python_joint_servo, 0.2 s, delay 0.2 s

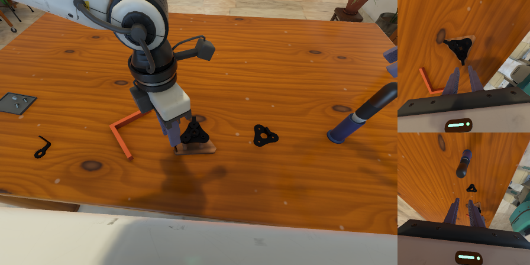R joints 133 76 -110 99 -56 87 -49, 435 -322 260, 19 46 -87, -96 27 -6, 28. L joints 122 25 -119 117 -68 66 27, 361 84 95, -1 -1 -100, -80 -60 1, 28. Torso joints 258. Base. Head 4 57. Camera 140 4 454, 54 4 -84, 6 -100 0
right.servo_j([2.317, 1.330, -1.922, 1.736, -0.977, 1.522, -0.850])
right.gripper.move(0.028)
left.servo_j([2.136, 0.436, -2.069, 2.051, -1.186, 1.149, 0.471])
left.gripper.move(0.028)
torso.move(0.258)
base.move(0.000, 0.000, 0.000)
head.move(0.064, 0.994)

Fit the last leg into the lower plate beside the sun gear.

right.servo_j([2.318, 1.329, -1.921, 1.736, -0.976, 1.522, -0.848])
left.servo_j([2.188, 0.645, -2.065, 2.093, -1.145, 1.214, 0.215])
left.gripper.move(0.033)
